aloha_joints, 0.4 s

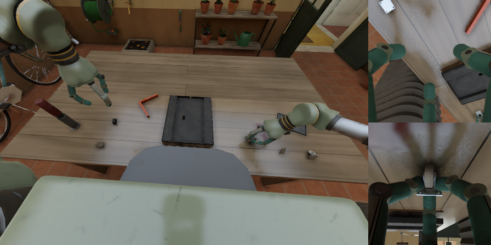R joints 62 73 -87 107 -97 67 31, 384 -323 786, -2 45 -89, -90 38 22, 12, tips 0 -15 146, 12 8 146, -10 6 145. L joints 103 67 -87 120 -121 124 10, 391 337 1021, 0 0 -100, 100 -1 0, 69, tips 0 43 147, 37 -21 146, -37 -21 146. Torso joints 339. Base. Camera 94 4 1359, 53 4 -85, 7 -100 0
[1.803, 1.172, -1.525, 2.096, -2.117, 2.171, 0.176, 0.49, 0.000, 0.043, 0.147, 0.037, -0.021, 0.146, -0.037, -0.021, 0.146, 1.089, 1.280, -1.523, 1.864, -1.685, 1.164, 0.548, 0.08, 0.000, -0.015, 0.146, 0.012, 0.008, 0.146, -0.010, 0.006, 0.145, 0.339, 0.000, 0.000, 0.000]

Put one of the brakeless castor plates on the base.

[1.803, 1.173, -1.525, 2.097, -2.118, 2.171, 0.177, 0.49, 0.000, 0.043, 0.147, 0.037, -0.022, 0.146, -0.037, -0.022, 0.146, 1.115, 1.294, -1.513, 1.884, -1.686, 1.200, 0.551, 0.00, 0.000, -0.006, 0.142, 0.002, -0.001, 0.139, -0.002, 0.002, 0.141, 0.339, 0.000, 0.000, 0.000]
